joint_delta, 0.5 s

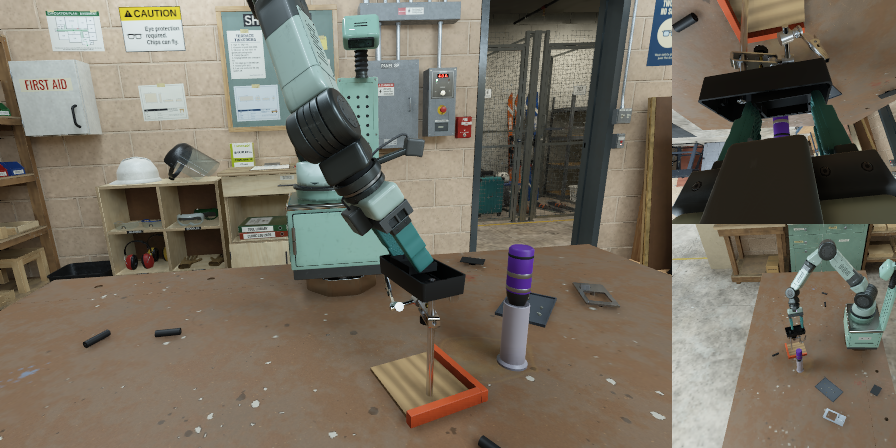R joints 23 38 27 113 23 42 55, 420 70 216, -12 53 -84, -96 -27 -4, 55. Camera 917 -73 391, -97 7 -24, 8 100 -4

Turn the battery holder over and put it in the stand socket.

R494503497510497472494490
